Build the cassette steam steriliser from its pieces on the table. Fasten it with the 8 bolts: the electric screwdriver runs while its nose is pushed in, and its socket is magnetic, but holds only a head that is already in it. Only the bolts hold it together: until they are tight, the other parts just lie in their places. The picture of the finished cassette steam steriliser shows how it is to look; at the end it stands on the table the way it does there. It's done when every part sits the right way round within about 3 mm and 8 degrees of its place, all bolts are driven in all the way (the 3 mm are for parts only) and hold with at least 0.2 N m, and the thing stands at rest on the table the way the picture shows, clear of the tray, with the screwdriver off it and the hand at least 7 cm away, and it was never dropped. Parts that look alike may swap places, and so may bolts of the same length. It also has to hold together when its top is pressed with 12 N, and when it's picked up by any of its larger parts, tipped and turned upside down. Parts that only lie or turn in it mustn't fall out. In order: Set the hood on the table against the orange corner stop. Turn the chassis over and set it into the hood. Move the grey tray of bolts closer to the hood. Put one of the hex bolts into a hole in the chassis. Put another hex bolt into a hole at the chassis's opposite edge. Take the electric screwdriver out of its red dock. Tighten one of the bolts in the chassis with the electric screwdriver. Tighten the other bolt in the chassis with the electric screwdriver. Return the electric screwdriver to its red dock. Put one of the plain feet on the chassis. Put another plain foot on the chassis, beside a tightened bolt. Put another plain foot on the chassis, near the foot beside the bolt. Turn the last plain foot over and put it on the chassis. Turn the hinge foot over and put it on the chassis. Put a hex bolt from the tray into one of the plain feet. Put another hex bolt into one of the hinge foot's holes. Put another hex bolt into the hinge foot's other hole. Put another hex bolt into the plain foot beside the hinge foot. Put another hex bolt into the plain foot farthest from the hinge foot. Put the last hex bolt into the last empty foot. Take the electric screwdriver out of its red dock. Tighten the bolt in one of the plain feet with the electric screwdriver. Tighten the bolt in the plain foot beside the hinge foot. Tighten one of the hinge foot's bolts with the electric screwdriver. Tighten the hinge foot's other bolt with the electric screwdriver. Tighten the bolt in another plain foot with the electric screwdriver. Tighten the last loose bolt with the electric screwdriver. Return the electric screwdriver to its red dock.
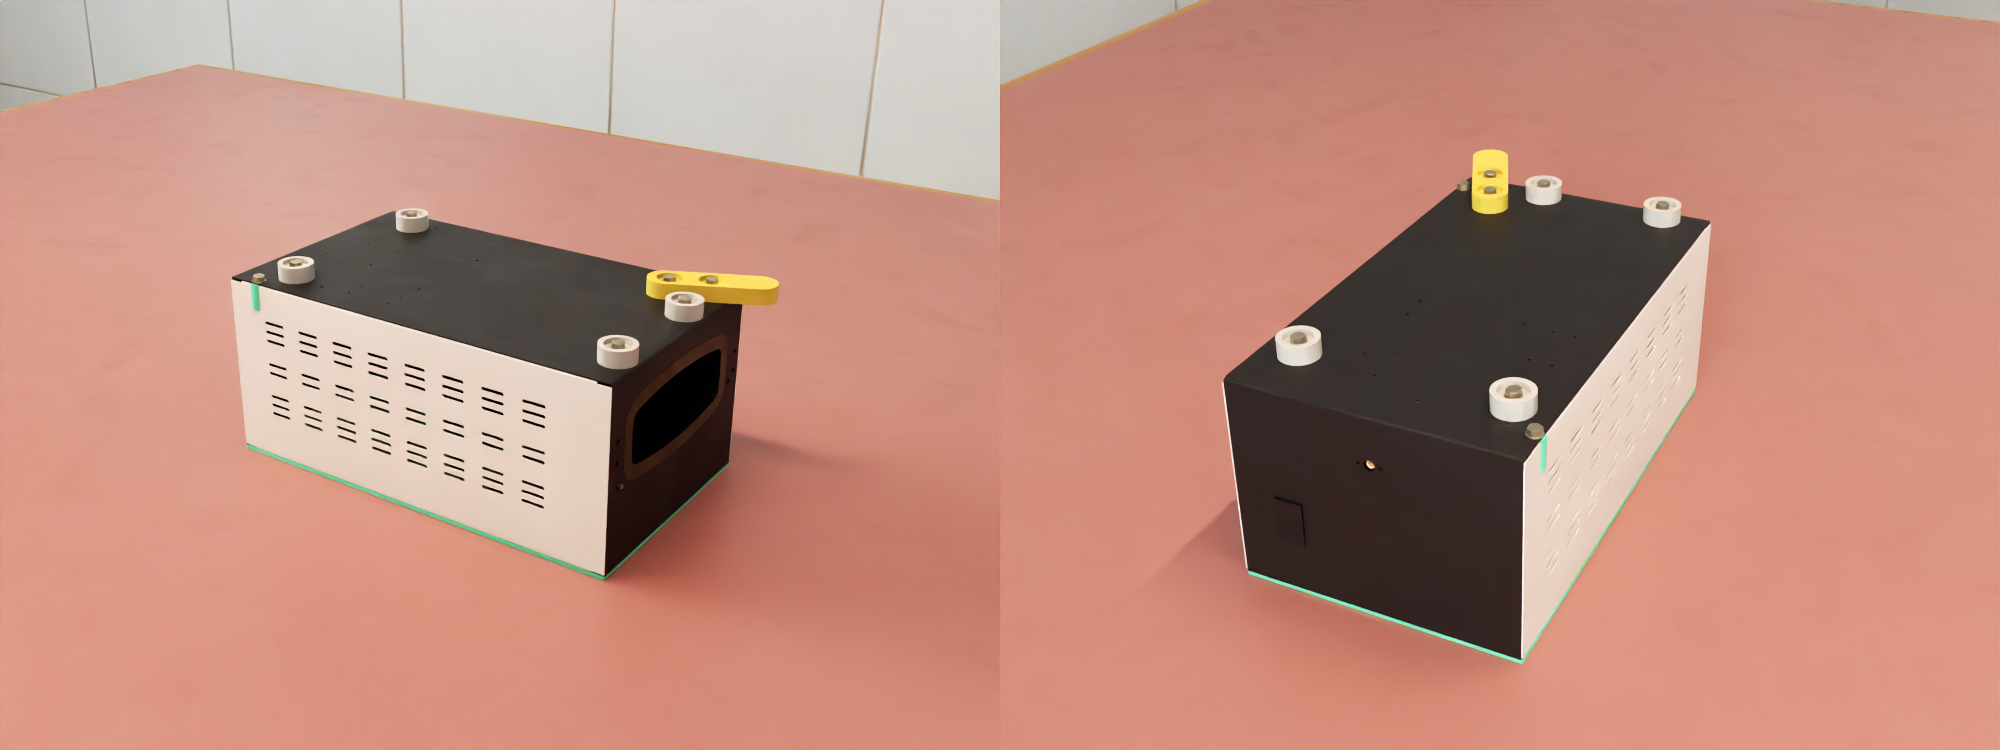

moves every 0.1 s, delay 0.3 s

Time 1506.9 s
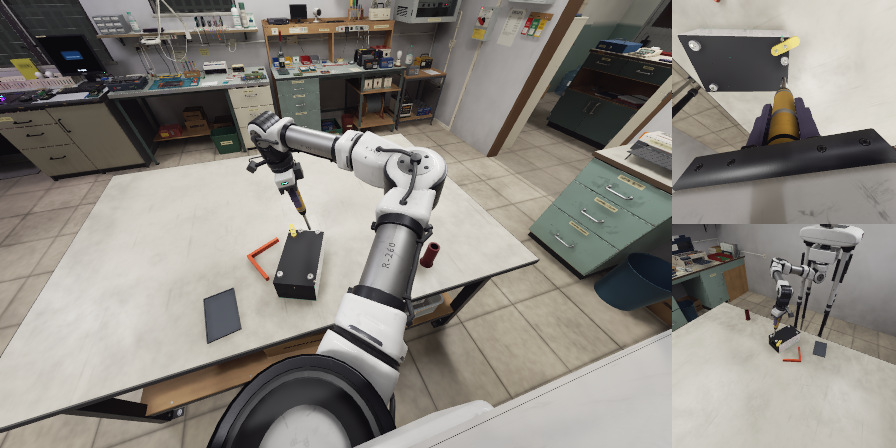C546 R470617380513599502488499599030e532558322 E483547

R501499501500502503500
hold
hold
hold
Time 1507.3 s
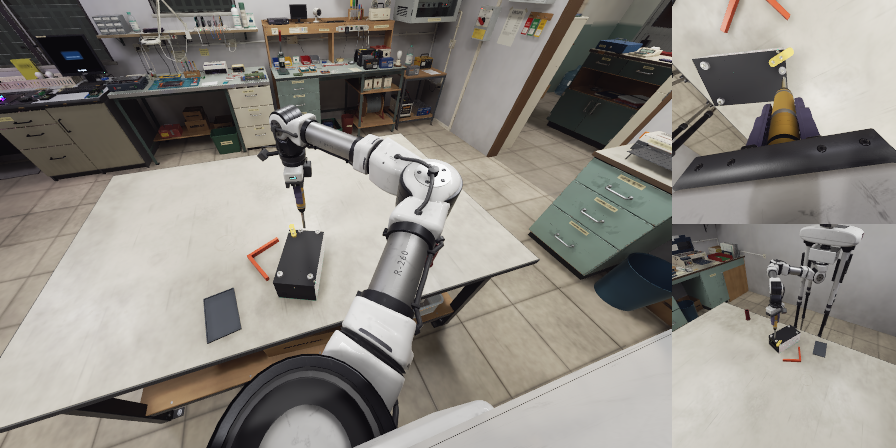C546 R471616382501600500496500600030e537561320 E483547

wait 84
R497499500
R494499499
R491501499
R491502499
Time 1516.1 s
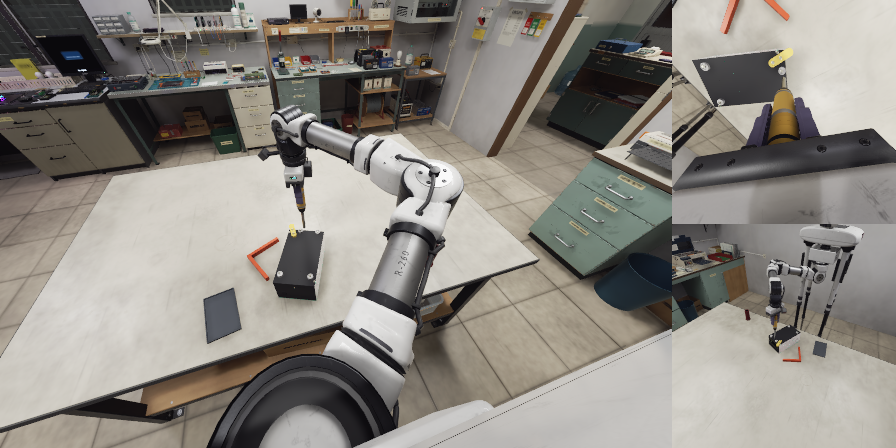C546 R470616382501600501496499600030e536561321 E483547

R493502499
R497502500
hold
R500500500
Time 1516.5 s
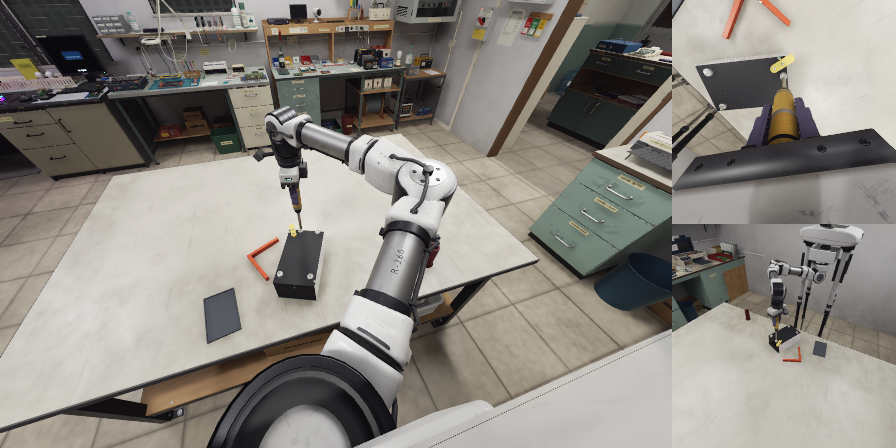C546 R467617382501600501496499600030e534561322 E483547

hold
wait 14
R500502500
R500505500
R500506500
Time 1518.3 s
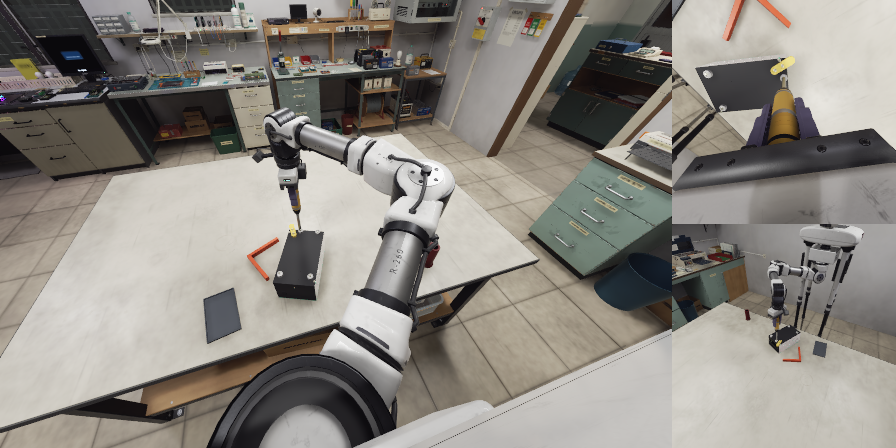C546 R467618382501600501496499600030e534561322 E483547

R500506500
R500506500
R500505500
R500505500
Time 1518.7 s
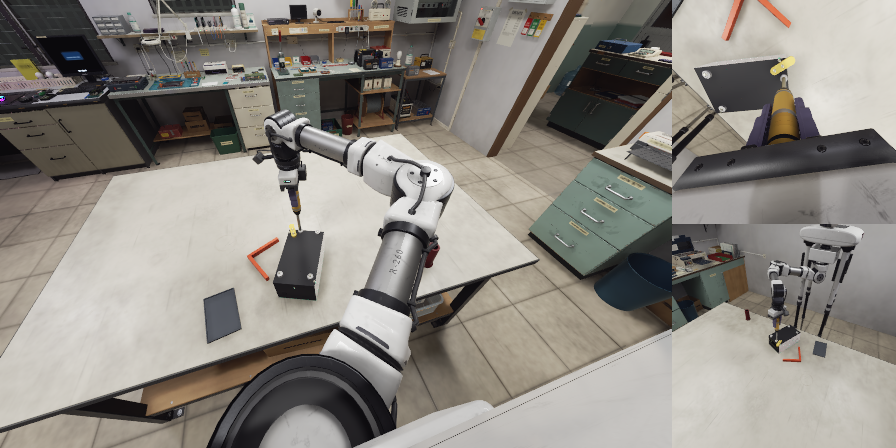C546 R467619382501600501496499600030e534562322 E483547

R499505500499499501500
hold
R500505500
R500505500
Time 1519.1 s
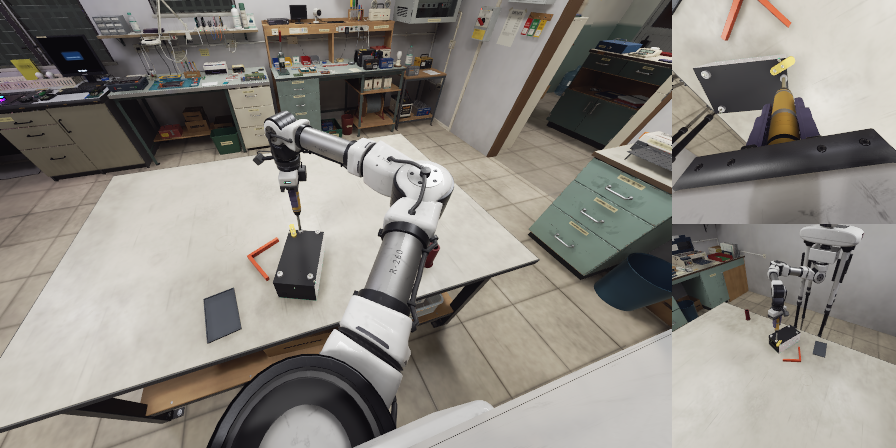C546 R467620382501600501495499600030e534562322 E483547

R500505501
R500505501
hold
R500505500
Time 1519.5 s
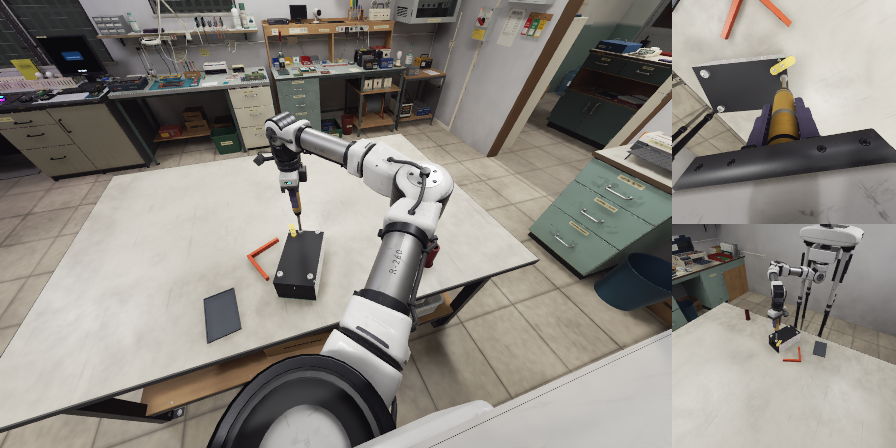C546 R467620382501600500495500600030e534563322 E483547

hold
R500506500
hold
hold
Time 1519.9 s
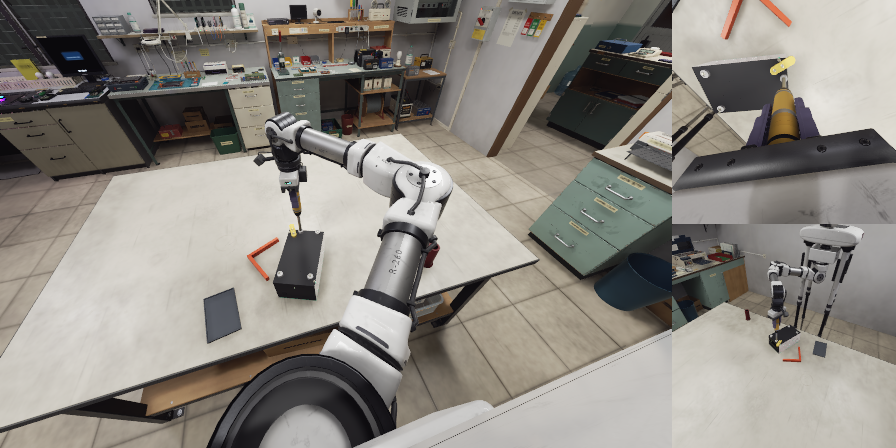C546 R467620382501600500495500600030e534563322 E483547

hold
hold
hold
Re500497499
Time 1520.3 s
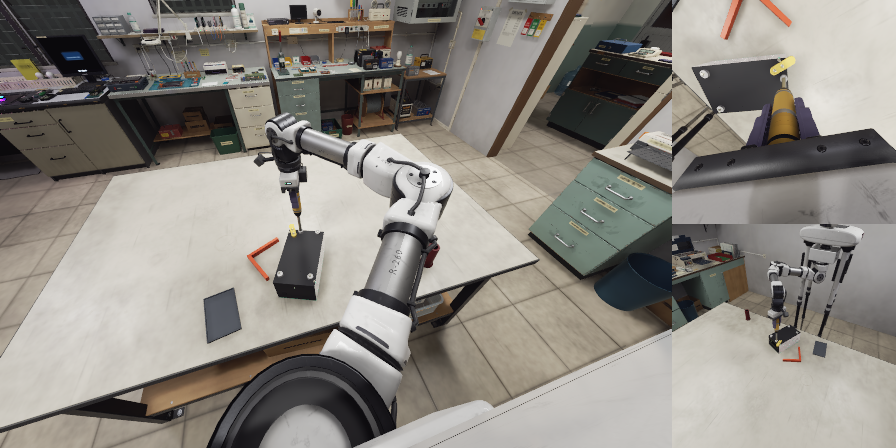C546 R467620382501600500495500600030e534563322 E483547

hold
hold
hold
hold
